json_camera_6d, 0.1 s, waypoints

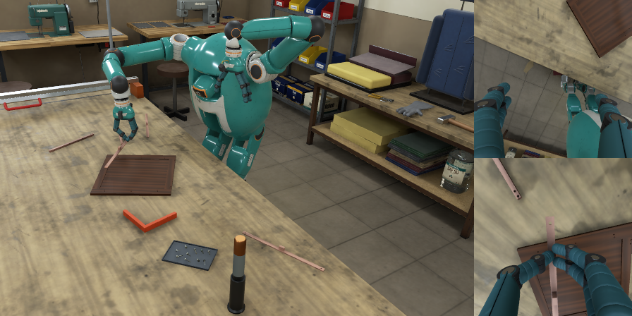R -469 -88 1832, 1 88 47, 99 4 -10, 0, tips 0 -7 142, 12 7 144, -12 7 144. L -19 -246 1644, -4 88 47, -80 -31 52, 126, tips 0 75 145, 12 -74 147, -12 -74 147. Base. Camera 890, 5 -88 -47
{"right": {"position": [-0.469, -0.088, 1.832], "rotation": [0.106, -0.465, 0.879, 0.994, 0.044, -0.097], "gripper": 0.000, "thumb": [0.000, -0.007, 0.142], "index": [0.012, 0.007, 0.144], "middle": [-0.012, 0.007, 0.144]}, "left": {"position": [-0.019, -0.246, 1.644], "rotation": [-0.605, 0.351, -0.715, -0.795, -0.314, 0.519], "gripper": 0.126, "thumb": [0.000, 0.075, 0.145], "index": [0.012, -0.074, 0.147], "middle": [-0.012, -0.074, 0.147]}, "base": [0.000, 0.000, 0.000]}

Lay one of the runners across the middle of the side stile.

{"right": {"position": [-0.421, -0.059, 1.791], "rotation": [-0.031, -0.467, 0.884, 1.000, -0.018, 0.026], "gripper": 0.000, "thumb": [0.000, 0.007, 0.134], "index": [0.012, -0.003, 0.139], "middle": [-0.012, -0.003, 0.139]}, "left": {"position": [-0.019, -0.246, 1.645], "rotation": [-0.605, 0.348, -0.716, -0.795, -0.317, 0.518], "gripper": 0.126, "thumb": [0.000, 0.075, 0.145], "index": [0.012, -0.074, 0.147], "middle": [-0.012, -0.074, 0.147]}, "base": [0.000, 0.000, 0.001]}
